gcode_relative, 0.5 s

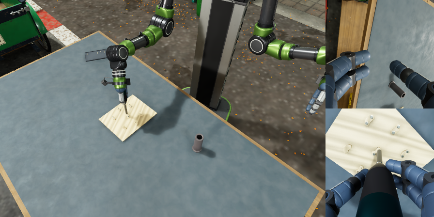R 612 -254 139, 0 0 -100, -87 -50 0, 19, tips 0 -19 145, 12 16 145, -12 18 146. L 401 542 257, 54 -8 -84, 82 -15 55, 26, tips 0 22 146, 12 -21 147, -12 -21 147. Base. Camera 1194 251 992, -56 -28 -78, -44 90 0

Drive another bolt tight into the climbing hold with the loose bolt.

T1 G91 G1 X2.0 Y1.0 Z-2.1 A0.0 B0.0 C0.0 S4.5
T2 G91 G1 X0.0 Y0.0 Z0.0 A0.0 B0.0 C0.0 S26.0
